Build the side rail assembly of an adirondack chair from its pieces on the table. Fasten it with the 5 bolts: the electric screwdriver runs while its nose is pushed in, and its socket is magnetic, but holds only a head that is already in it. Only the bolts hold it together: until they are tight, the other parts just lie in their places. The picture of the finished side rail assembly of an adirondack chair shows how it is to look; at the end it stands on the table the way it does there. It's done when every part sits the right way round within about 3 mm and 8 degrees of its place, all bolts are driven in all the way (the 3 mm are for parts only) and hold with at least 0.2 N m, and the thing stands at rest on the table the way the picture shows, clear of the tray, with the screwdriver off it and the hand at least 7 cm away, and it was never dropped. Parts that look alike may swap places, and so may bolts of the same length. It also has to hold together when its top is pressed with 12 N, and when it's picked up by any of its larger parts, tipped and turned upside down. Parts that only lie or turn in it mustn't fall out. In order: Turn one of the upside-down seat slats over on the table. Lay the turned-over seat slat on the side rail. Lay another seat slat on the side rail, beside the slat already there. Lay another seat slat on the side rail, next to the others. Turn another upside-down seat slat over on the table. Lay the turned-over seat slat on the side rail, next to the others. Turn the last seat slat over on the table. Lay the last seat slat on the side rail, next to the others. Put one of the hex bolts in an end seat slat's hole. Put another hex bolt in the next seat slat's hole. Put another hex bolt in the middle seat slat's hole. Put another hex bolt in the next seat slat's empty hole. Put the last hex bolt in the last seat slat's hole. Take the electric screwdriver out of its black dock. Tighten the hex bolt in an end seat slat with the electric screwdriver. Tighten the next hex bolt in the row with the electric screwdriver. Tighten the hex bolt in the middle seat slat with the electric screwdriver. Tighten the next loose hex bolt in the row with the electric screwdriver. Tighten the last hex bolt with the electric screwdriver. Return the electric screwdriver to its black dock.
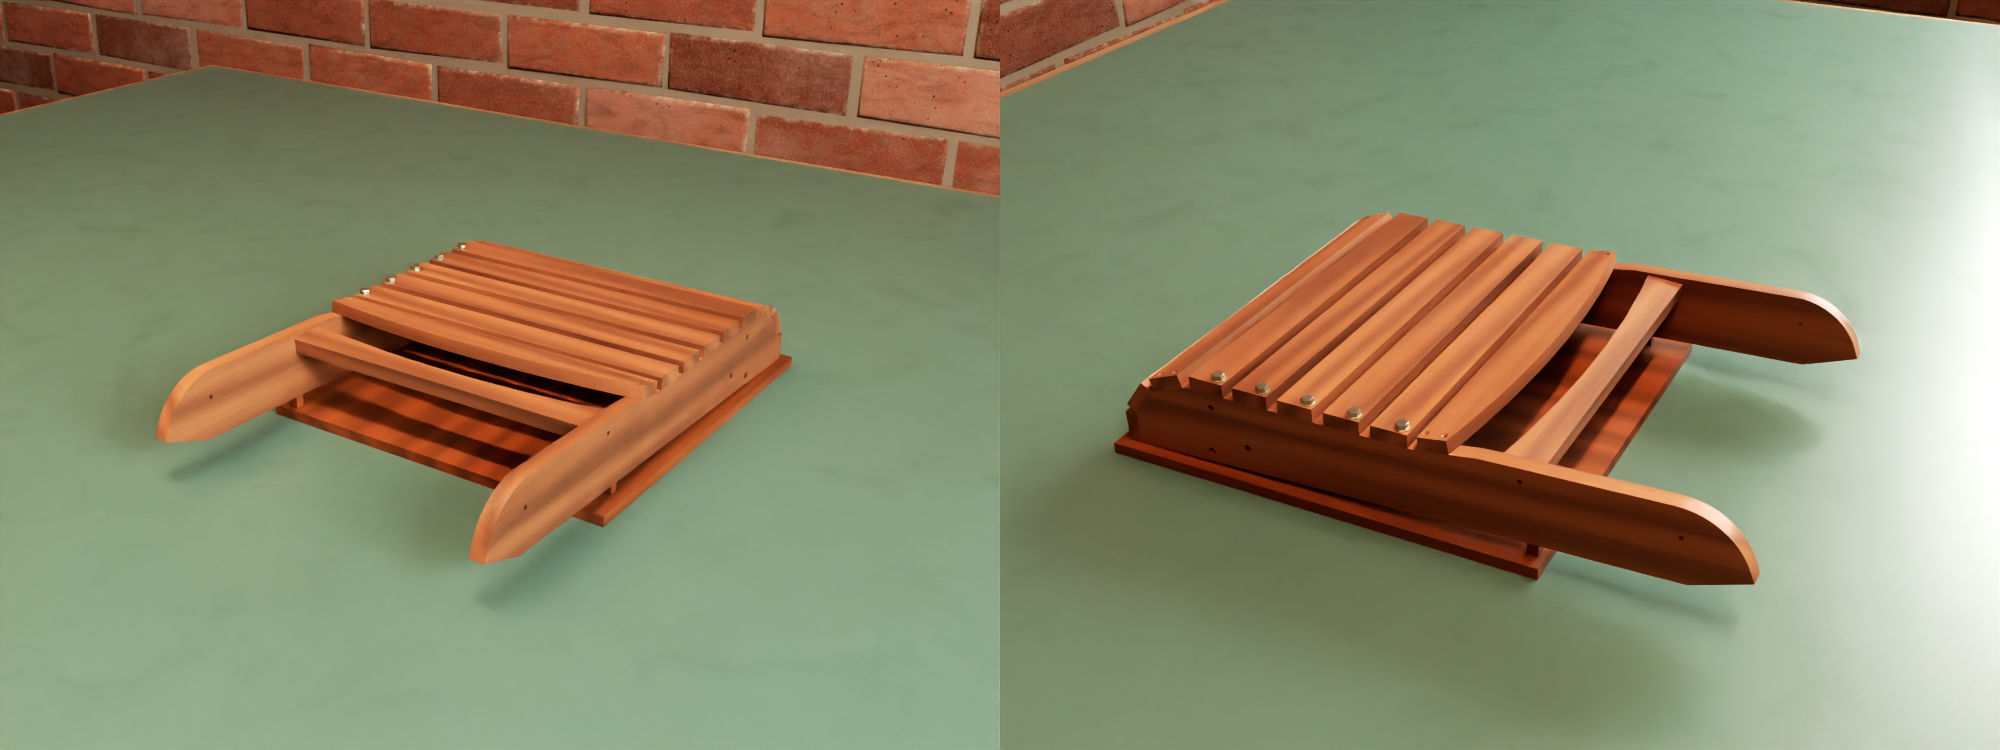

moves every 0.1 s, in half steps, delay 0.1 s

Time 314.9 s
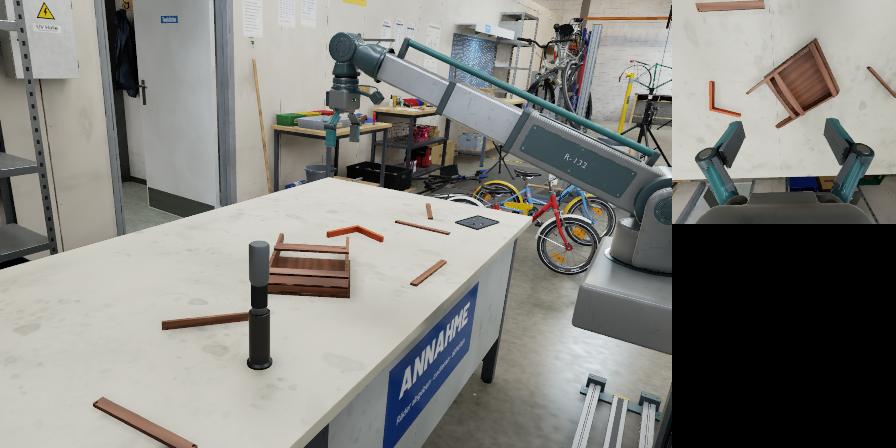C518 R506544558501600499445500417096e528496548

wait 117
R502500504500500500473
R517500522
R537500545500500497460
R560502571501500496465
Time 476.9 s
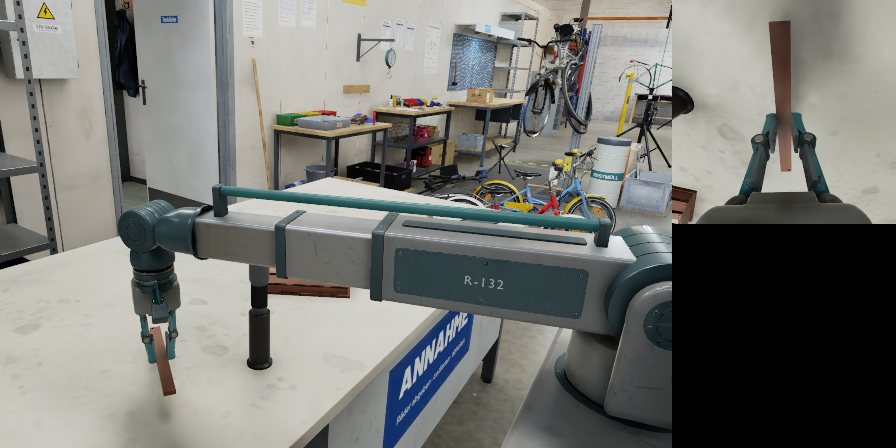C518 R433614437501600500407501463018e456557427

R555460602505562503500
R557472604505562503500
R559482607504564505500
R558490609505564506500
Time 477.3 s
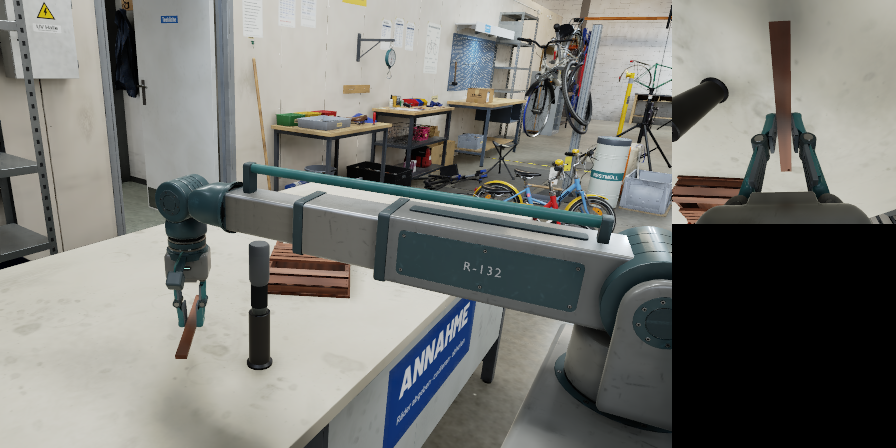C518 R442608454499600503400499498018e465552440

R559494610505564506500
R558498609507564505500
R558498609507564505500
R558500609505564506500
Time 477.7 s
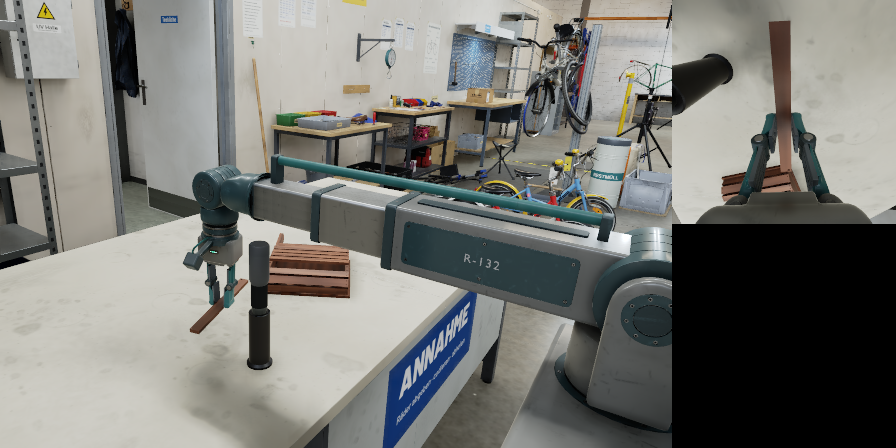C518 R452608472497600506406496535018e474552454

R559500610505562506500
R559500610505562506500
R559500610505562506500
R559500610505562506500
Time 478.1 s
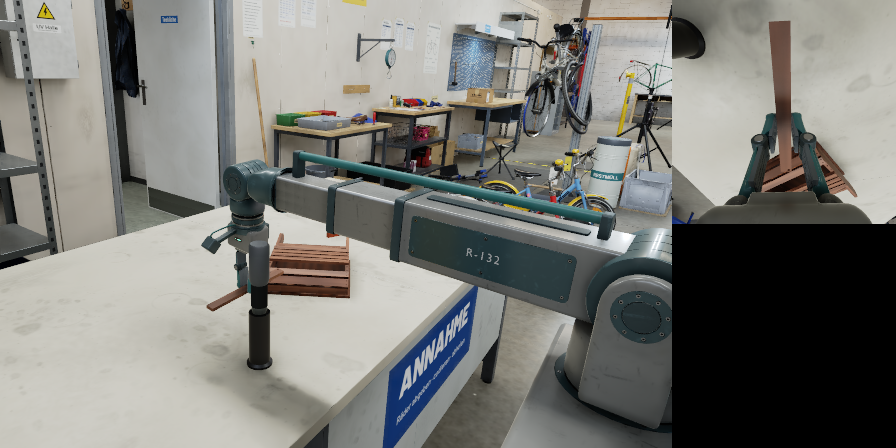C518 R461608490497599510425491565018e482552468

R561498611505562506500
R561498611507562507500
R561498611507562507500
R561498609507562507500
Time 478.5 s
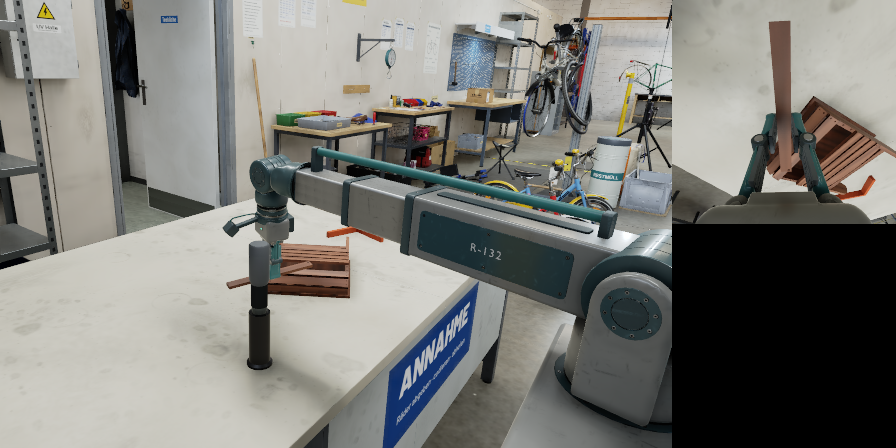C518 R471608508497599514453486587018e490552482

R561500609504560508500
R561500609504558508500
R557502606505554506500
R554504597505548506500
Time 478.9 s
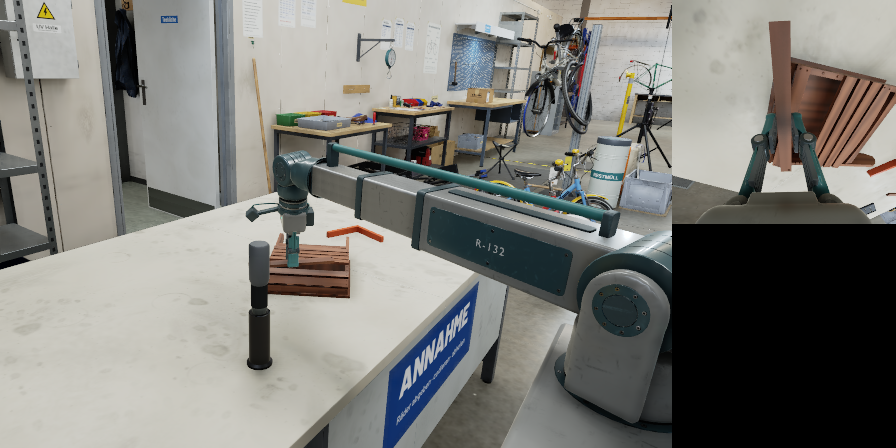C518 R480608524498599517481483597018e496552493

R544510580505536503500
R533516560503522502500
R519526535502512501500
R507532517
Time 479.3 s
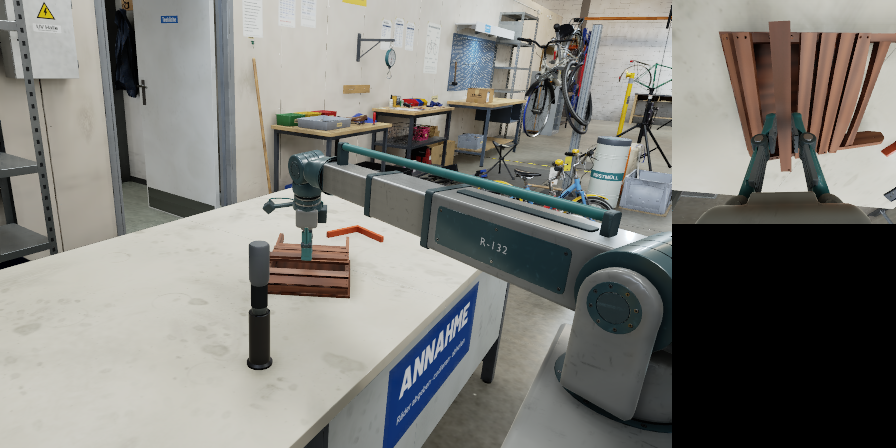C518 R488610537499598519502481598018e502554506

R504524505
hold
R500504500
hold
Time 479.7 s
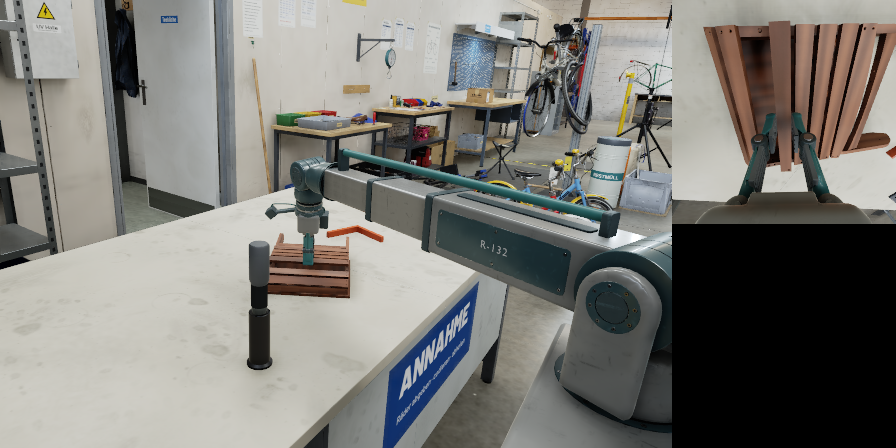C518 R488613538499598519503481598018e502557507

hold
R500500500
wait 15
R500502500
R500504500503500500500
R502506501
R502508501
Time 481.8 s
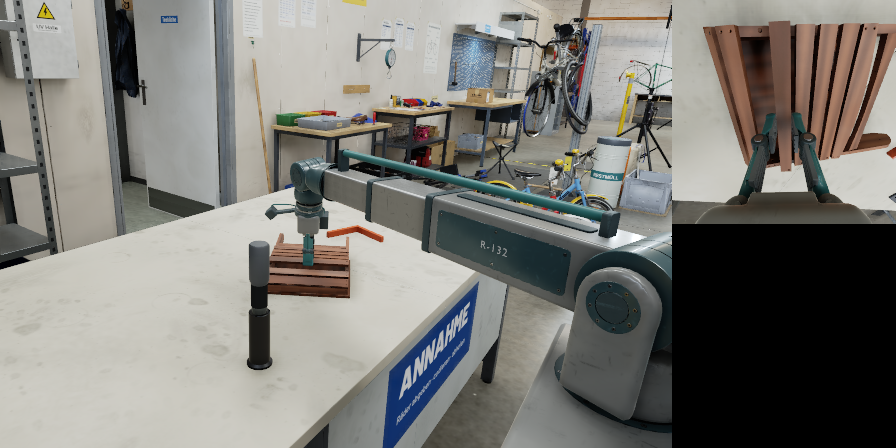C518 R488613538499598520503480598018e502558506

hold
R500506500
hold
hold
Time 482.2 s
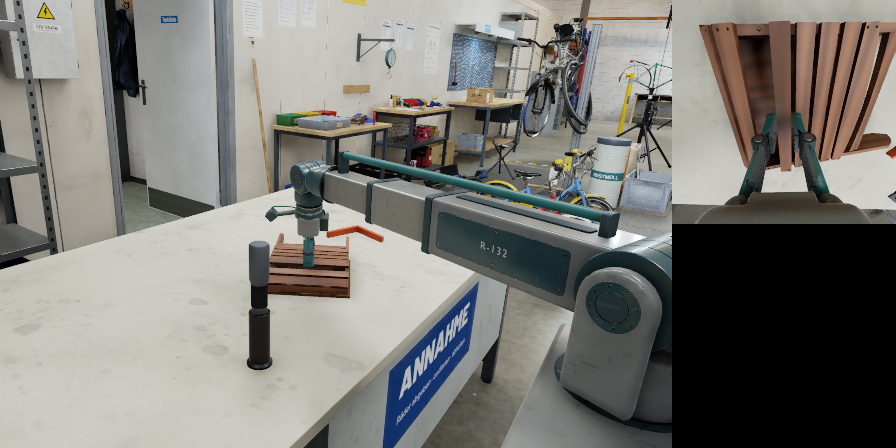C518 R488614538499598520503480598018e502559506

hold
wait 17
R500500500500500500514
R500500500500500500506
hold
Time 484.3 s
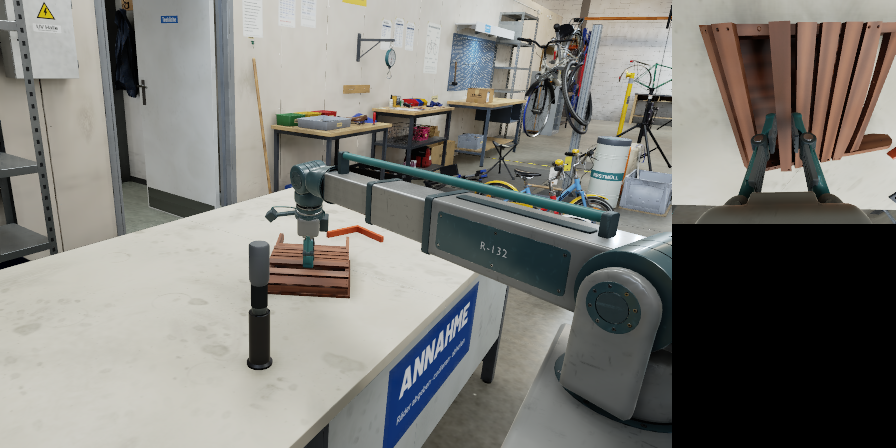C518 R488615538499598520503480598029e503559506

hold
hold
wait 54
R500484500
R500464500
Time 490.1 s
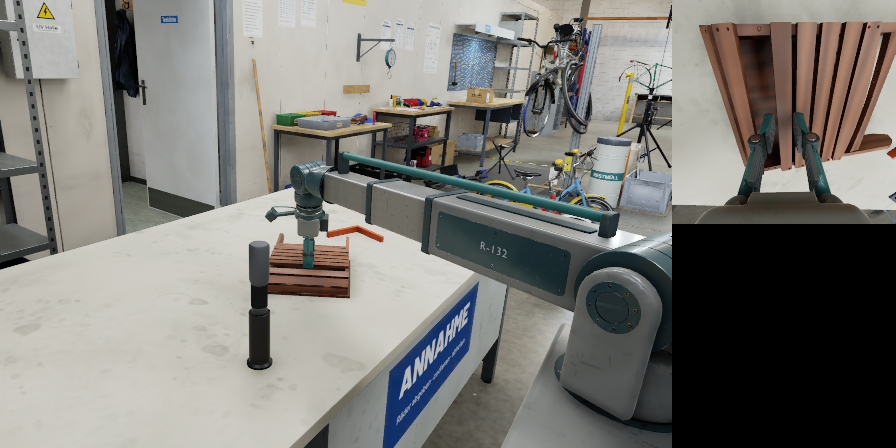C518 R488615538499598520503480598024e503558506

R500444500
R500436500
R500450500
R500470500
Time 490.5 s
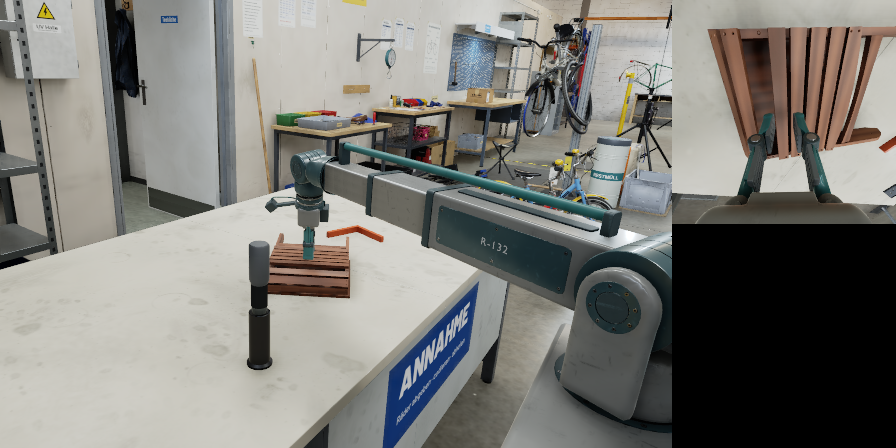C518 R488606538499598520503480598024e503550506

hold
hold
hold
hold
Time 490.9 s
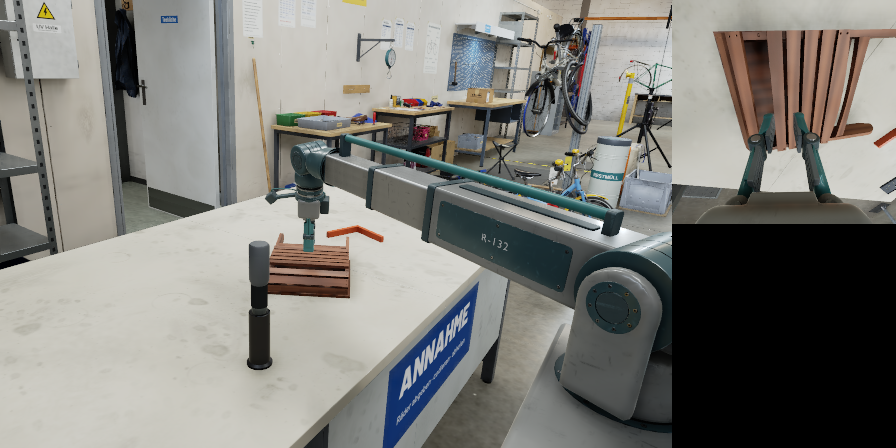C518 R488603538499598520503480598024e503549506

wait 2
B500496500
B500491500
B500484500
B500479500
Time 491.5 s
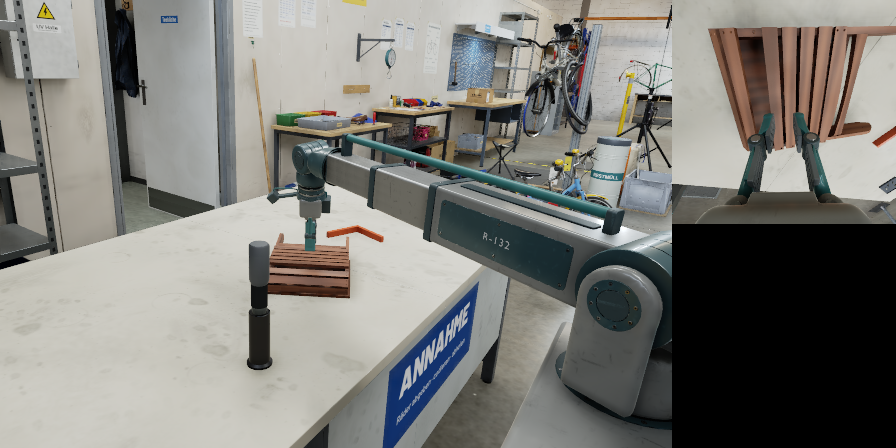C518 R490603541499598521503479598024e505549509

B500473500
B500468500
B500463500
B500458500
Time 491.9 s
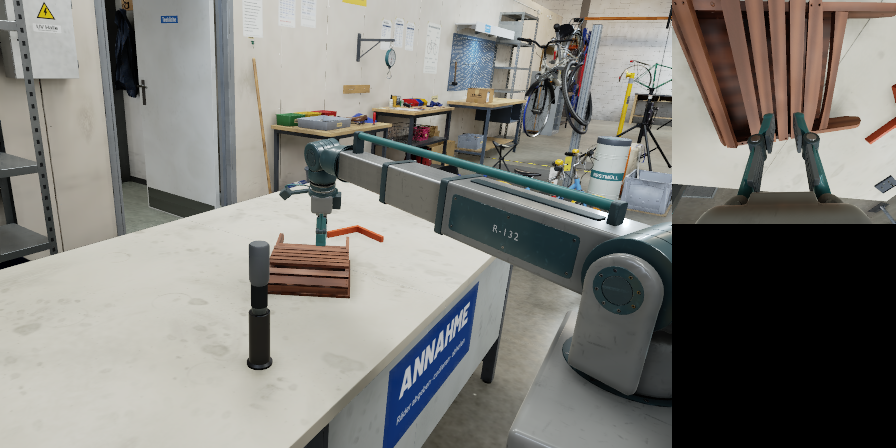C518 R498603552499598521503480598024e512549521

B500454500
B500449501
B500445501
B500442500
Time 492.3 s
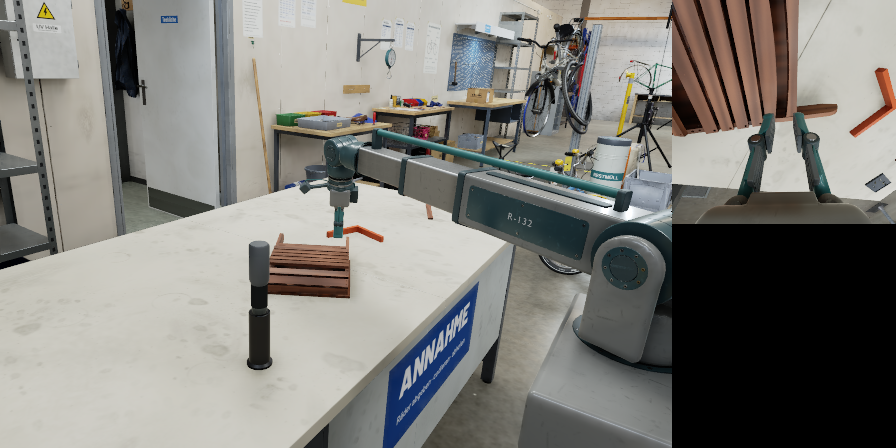C518 R510603571499598520502480598024e524549539

B500439500
B500435500
B500433500
B500431500
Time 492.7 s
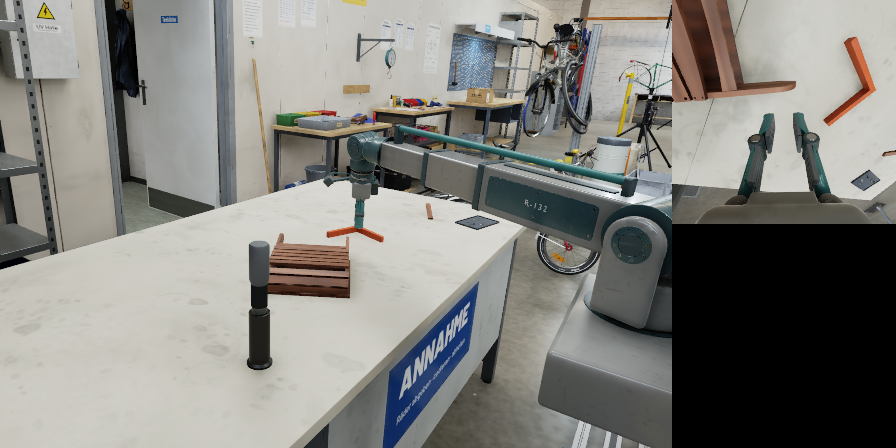C518 R526603595499598520502480598024e540549563

B500429501
B500428501
B500428500
B500428500
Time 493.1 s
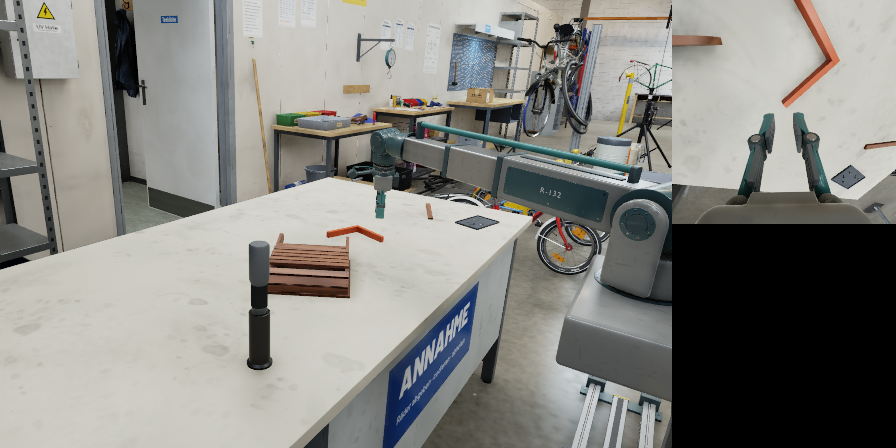C518 R543603621499598520502480598024e557549589

B500428500
B500428500
B500429500
B500431501
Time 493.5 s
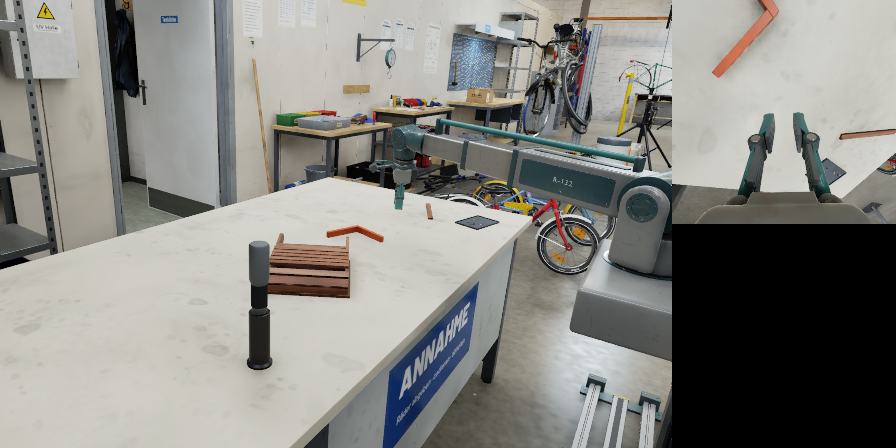C518 R560603647499598520502480598024e575549616

B500433501
B499436500
B499439500
B500442500
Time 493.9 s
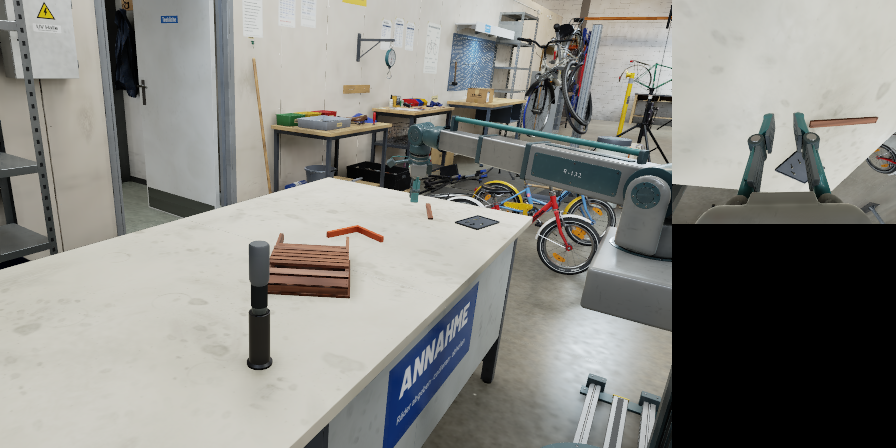C518 R576603671499598520502480598024e591549639

B500446500
B500450500
B500454500
B500459500
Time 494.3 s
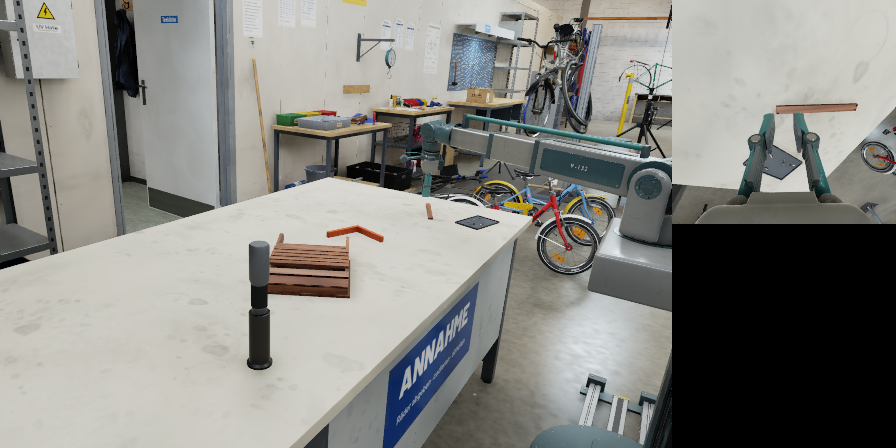C518 R587603688499598520502480598024e600549654

B500464500
B500469501
B500475501
B500480500
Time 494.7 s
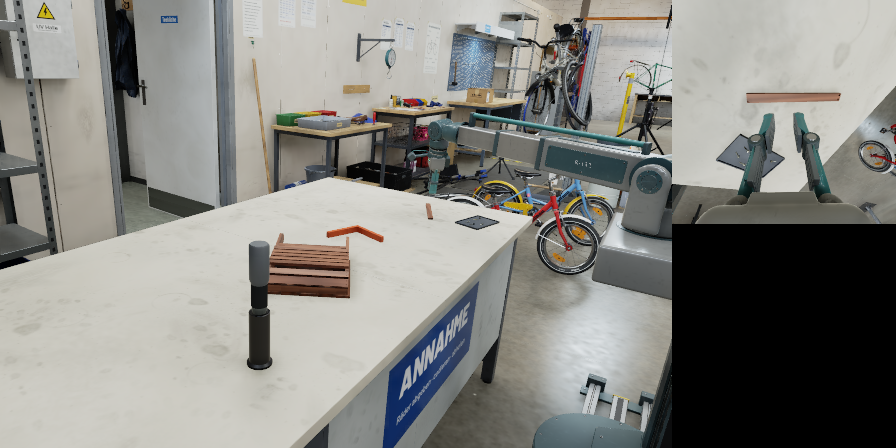C518 R596604702499598520502480598024e611549670

B500486500
B500491500
hold
hold
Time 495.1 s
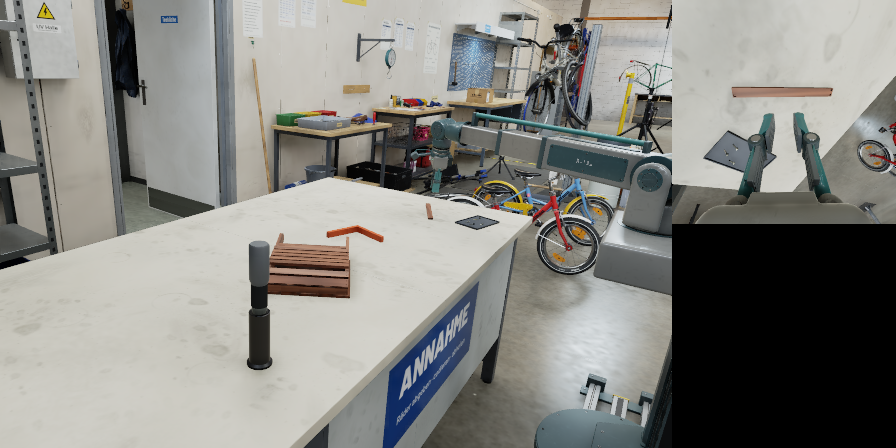C518 R598604705499598520502480598024e613549673

hold
hold
hold
hold
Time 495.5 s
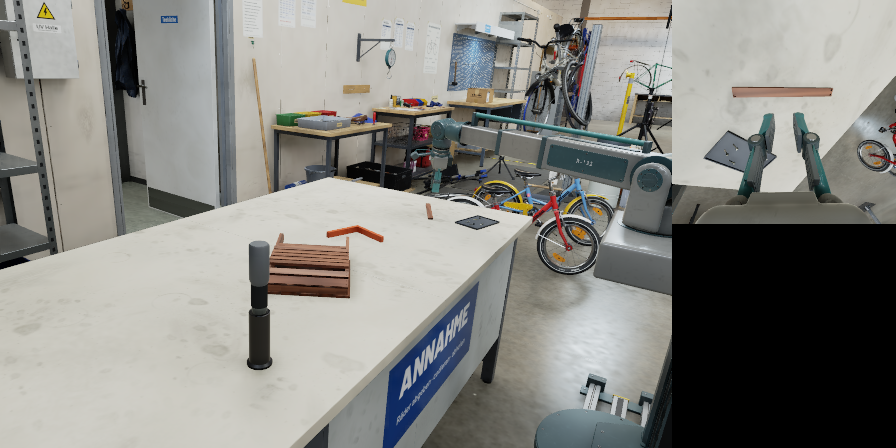C518 R598603705499598520502480598024e613549673

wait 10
R500498500500496500505
R499496502498486496500
R499494504496472495504
R499494509492452490500
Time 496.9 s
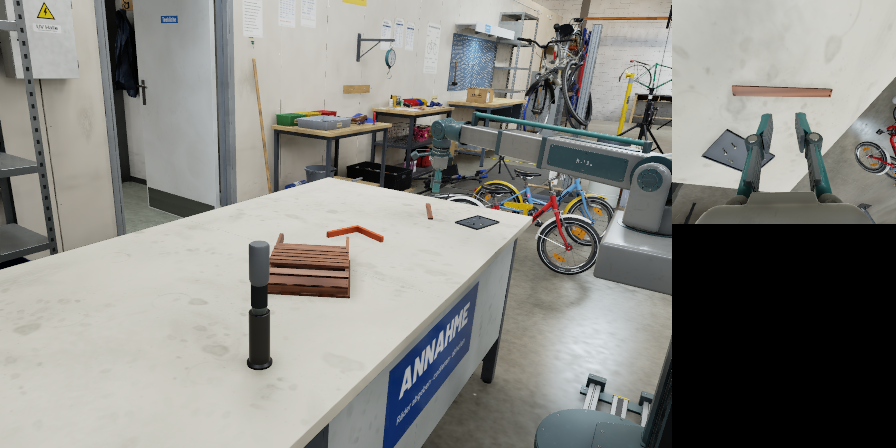C518 R598603705499598520495480598029e613548674

R498496510491434489500
R496498512489422488500
R498500513488418486500
R497500515486416488505
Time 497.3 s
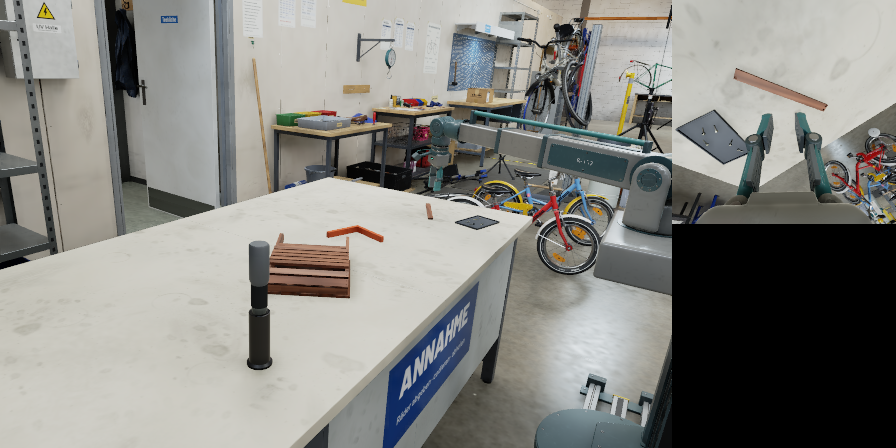C518 R598603707499599513456487589028e612548679

R497500515488416489500
R497500515489416492500
R496504512487414494500
R496512512487414494496
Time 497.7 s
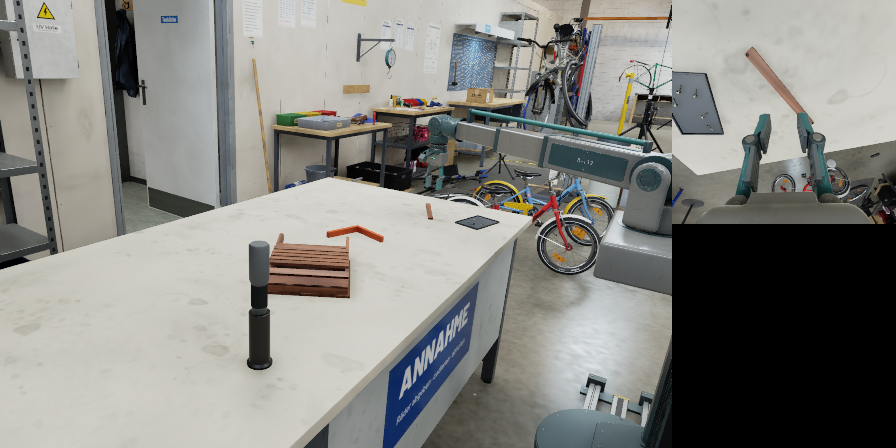C518 R597603709499600506419496558033e611547685

R497528515488418496500
R497552515490428498500
R496572512491444499500
R497578508496466499500
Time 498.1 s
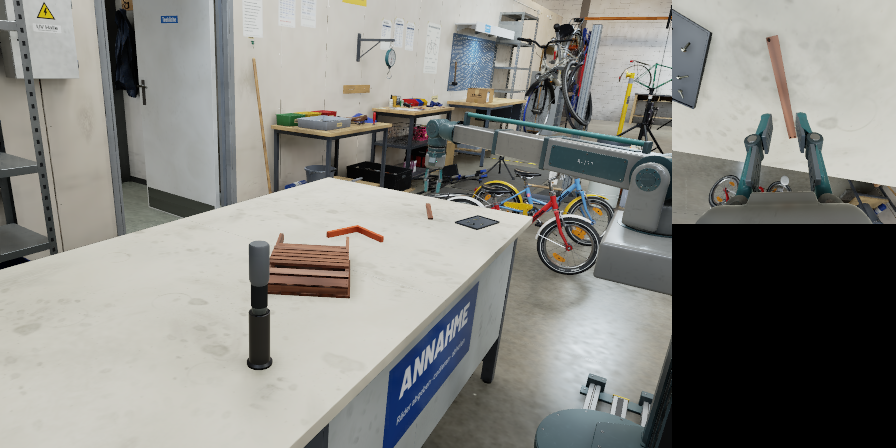C518 R597610712500600500402500520030e611553690

R499568502
R500542500
R500520500
hold
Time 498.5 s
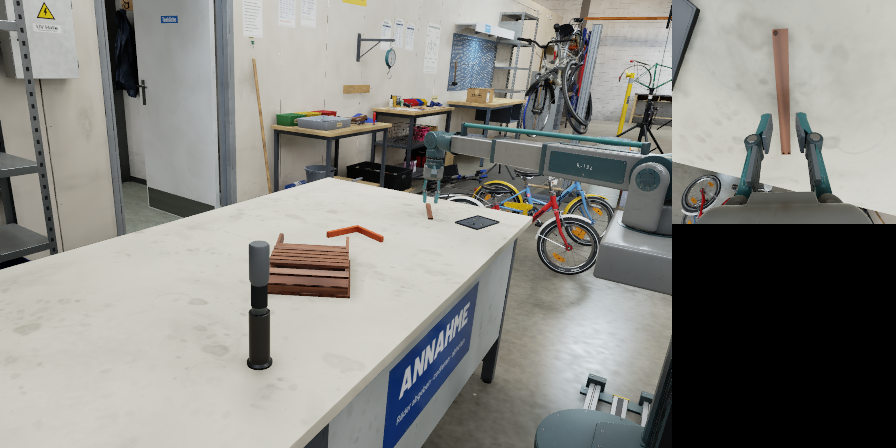C518 R596618712500600499401500513030e610561691

hold
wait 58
R500492500
R501478498
R500468490510500497500
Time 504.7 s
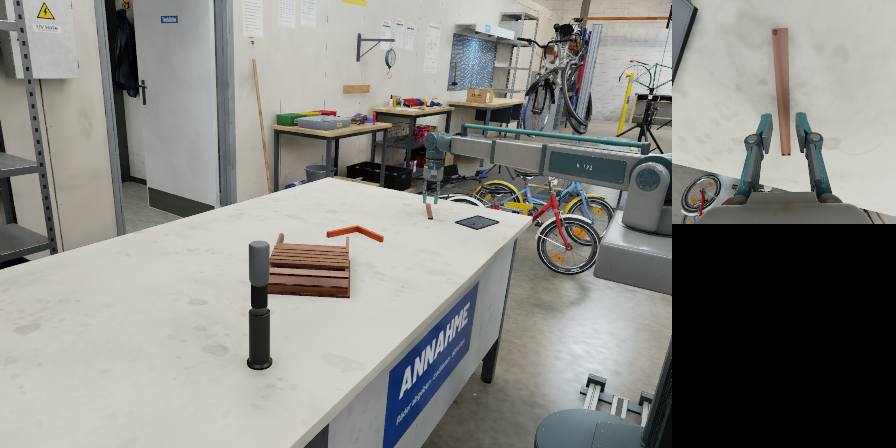C518 R596618712500600499401500513030e610560691

R497468473522504493500
R493478454538506488500
R492488438551506487500
R492496428560502488500
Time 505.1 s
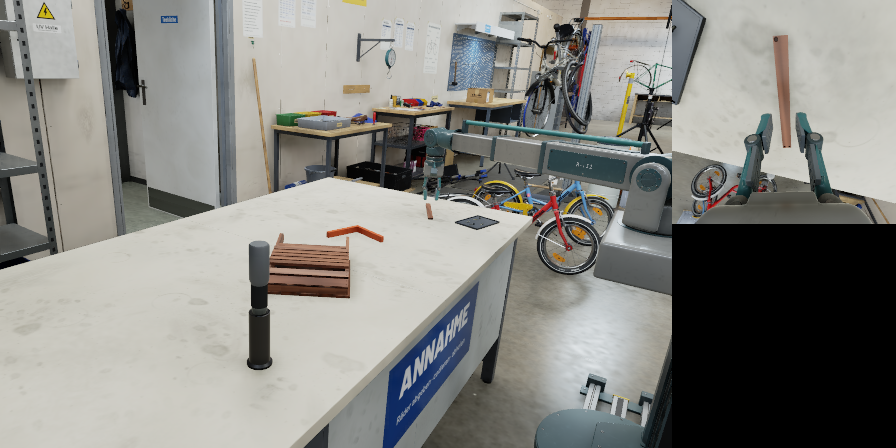C518 R596613707505599512401503515030e608557676

R492504421565496492500
R490516424558494497500
R490536434549492500500
R492548453533492501500
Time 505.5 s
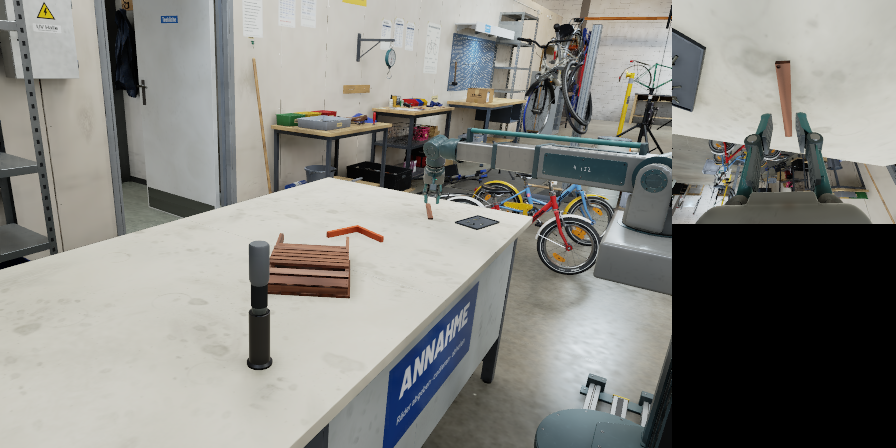C518 R594615695509589545401502515030e607565648

R495554472
R499548487
R498536496503500500500
R500526497503500500500
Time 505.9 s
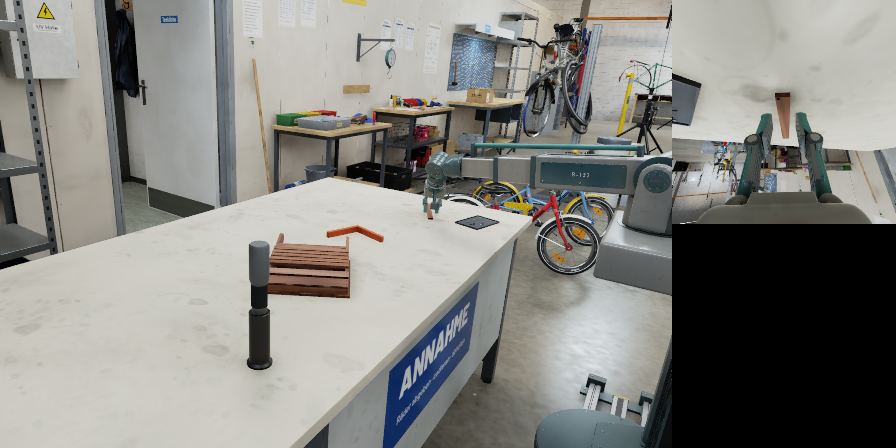C518 R594623690507583555401500513030e608574641

R498518499
R500512500501500498496
hold
R500502500500500500493
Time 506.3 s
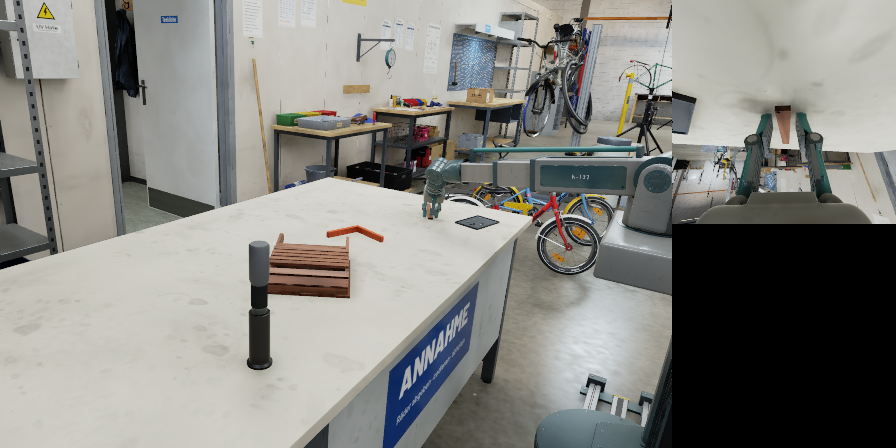C518 R594626690508583556401501513030e607576641

hold
hold
hold
R500500500500500500487
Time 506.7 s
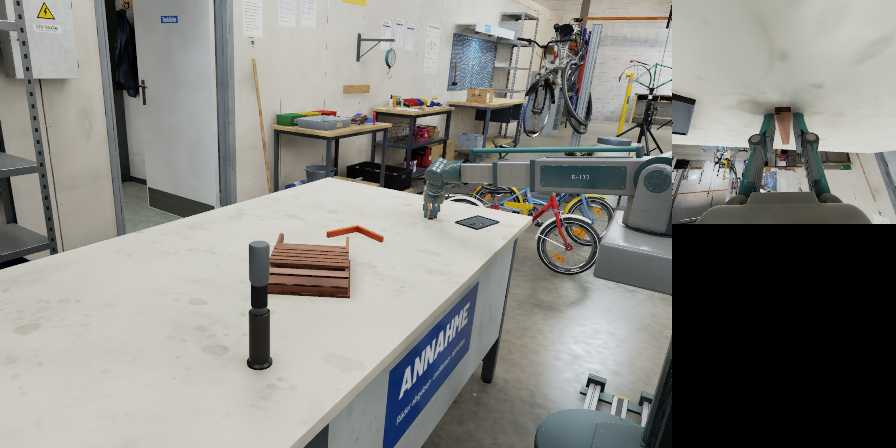C518 R594626690507583556401500513023e607576641

hold
hold
hold
hold
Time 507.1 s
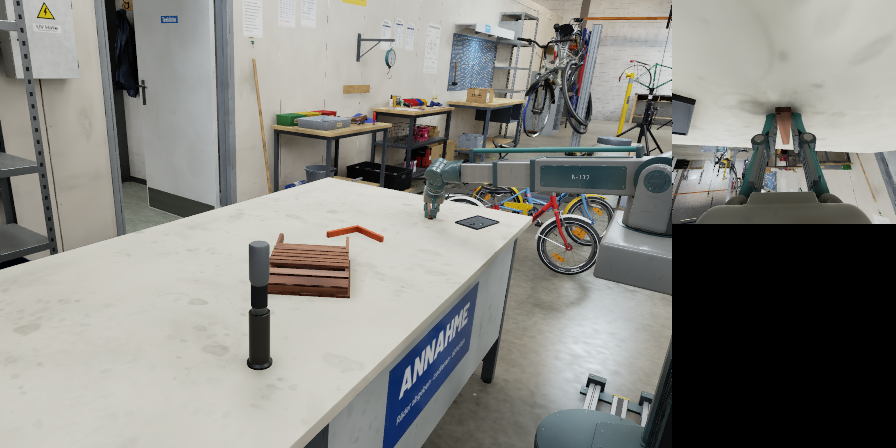C518 R594626690507583556401500513017e607576641

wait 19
R500486500
R500464500497500500500
R496438492490502503500
R488416479483504503500
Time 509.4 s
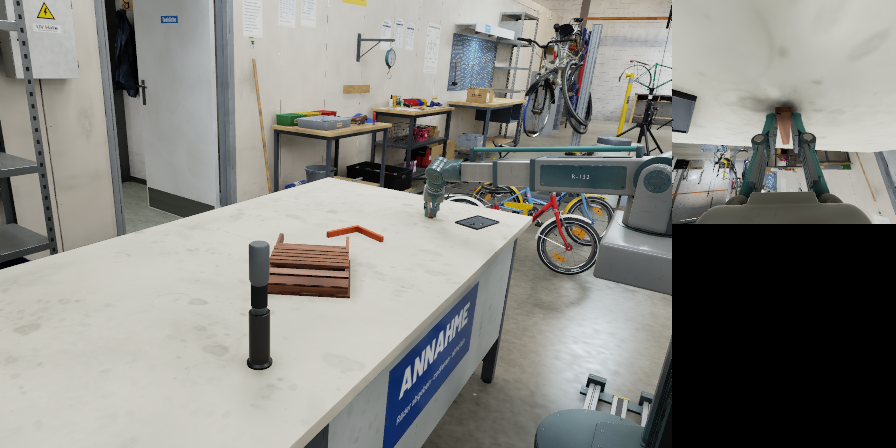C518 R594623690507583555401500513017e607572641

R479408468475506504500
R471408458468508504500
R466414454461510507500
R465420453458510507500
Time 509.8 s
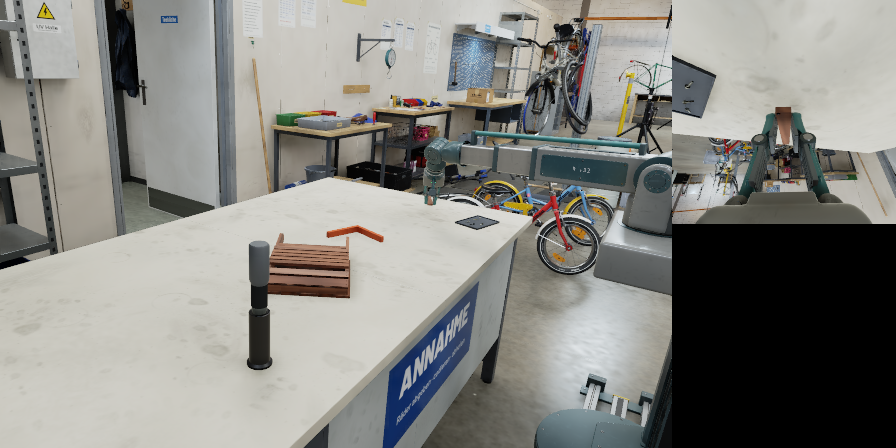C518 R590608685507590542401500516017e604555643

R465424456457510509500
R466430459455510508500
R468434463455512508500
R467438467456512511500
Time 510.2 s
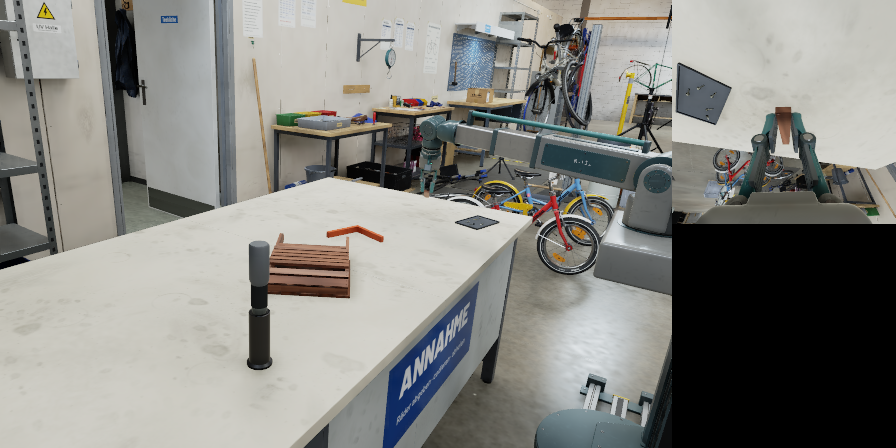C518 R584596678504598519402500522017e599541650

R471440472455512512500
R474444474455512512500
R476448478455512512500
R478454479456512513500
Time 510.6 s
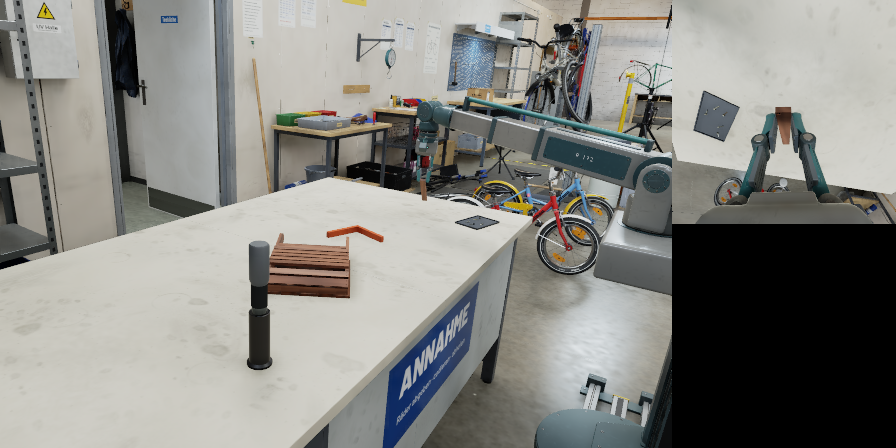C518 R580586673498600494404500529017e598532659

R480458483455512515500
R485460487455512515500
R486466488457510516500
R491470489457510516500
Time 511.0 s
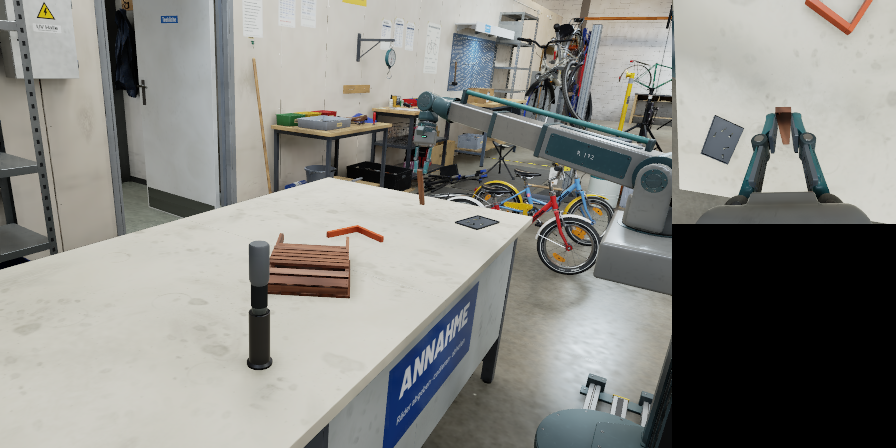C518 R576579670489595470406500535017e599529669

R494476488459512517500
R497482490457512519500
R500486493457512519500
R501490491457512519500
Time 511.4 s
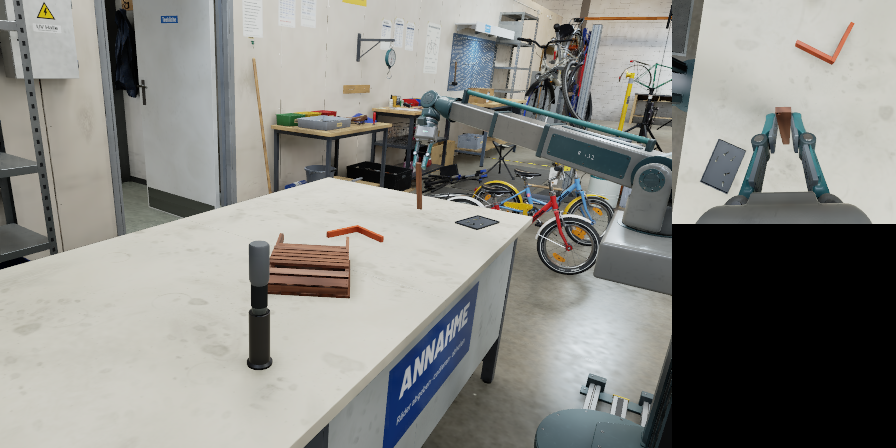C518 R575575668477583449409500541017e604532678

R505496493459512520500
R507502490458512522500
R511508491458512522500
R511514491459510523500
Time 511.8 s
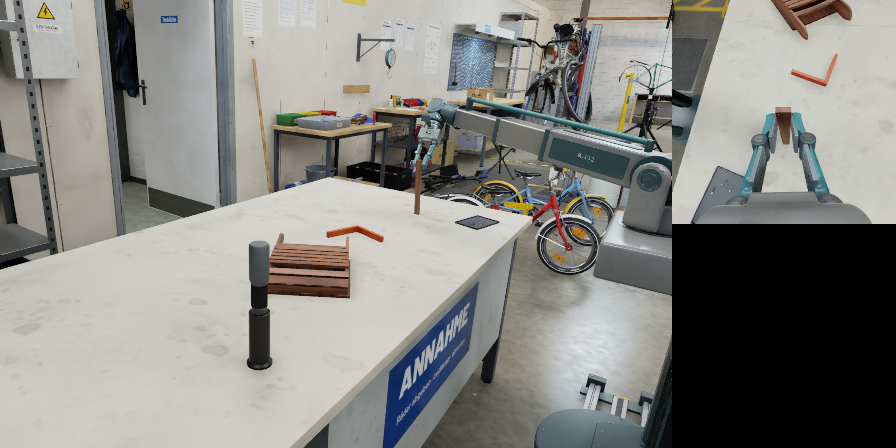C518 R576574667466568435412500547017e609538683

R514520490459510523500
R516524487461512524500
R519530484461512524500
R519538479461512524500
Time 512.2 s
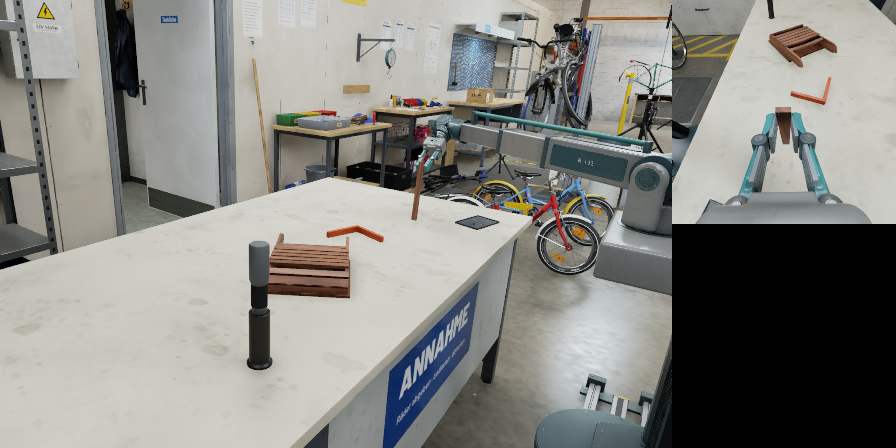C518 R578578665452543423415500553017e620555687

R518544478464512524500
R518546478467510523500
R517546480472508519500
R513544485477506516500
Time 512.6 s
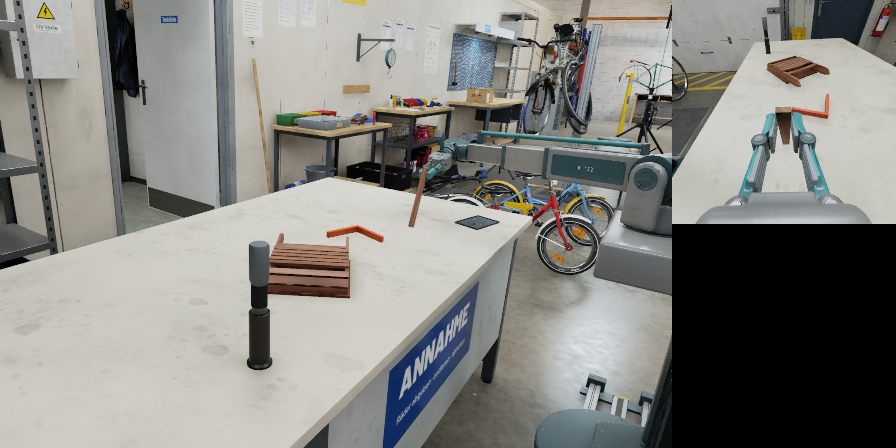C518 R581585662443520420419500558017e627572684

R508534489485504511500
R505520493
hold
hold
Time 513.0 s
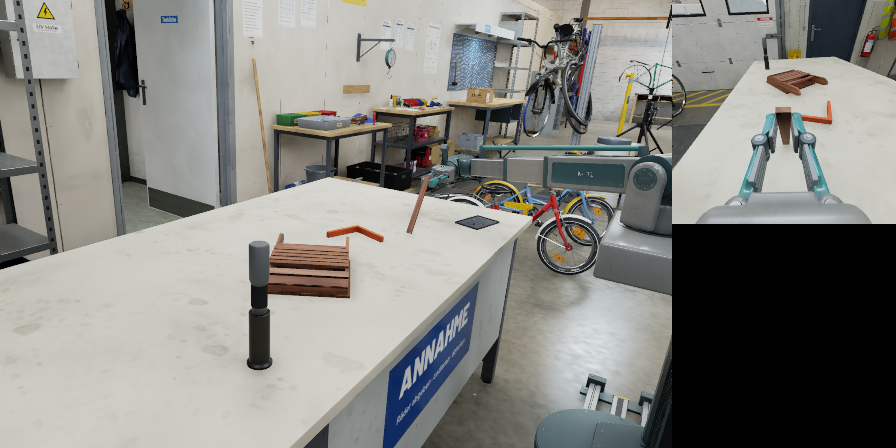C518 R583590660440509420420500560017e629580683

R500502500
hold
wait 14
R500502503501500498509
R508510510509500494500
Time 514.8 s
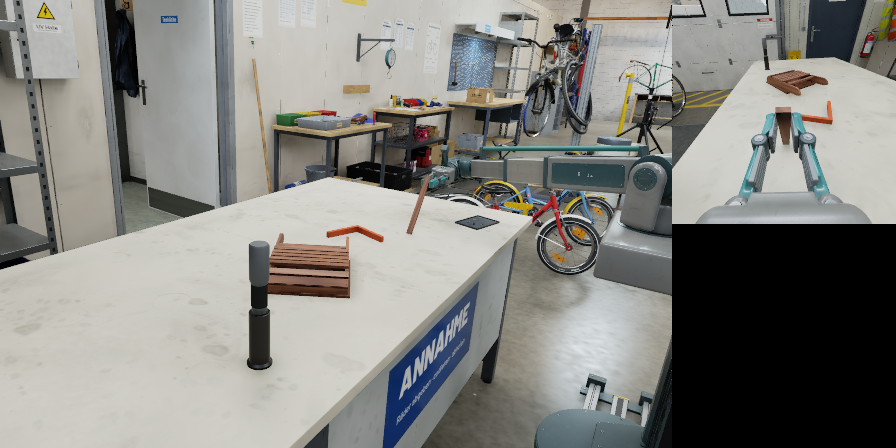C518 R583590660440509420420500560017e629580683

R515518518516500487500
R520524527525500481500
R523528531532500476500
R523530533536500474500
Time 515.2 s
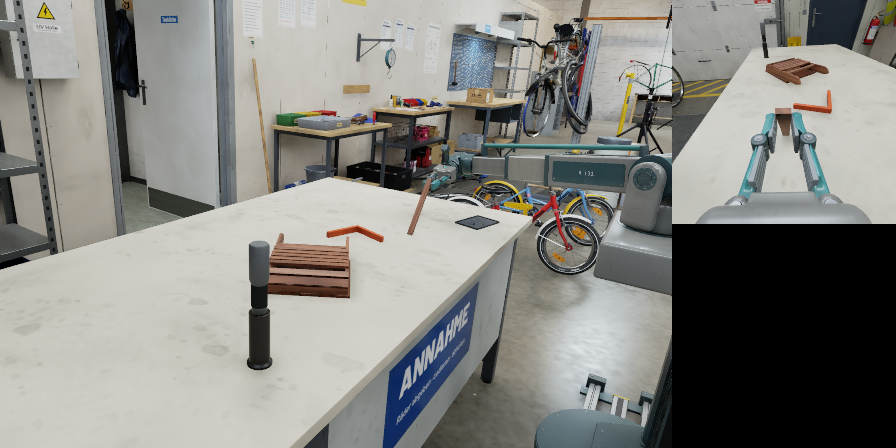C518 R586593664441524422420500560018e631576685

R523532533538500470500
R524534532540500472500
R524536532540500472500
R522536528540500472500
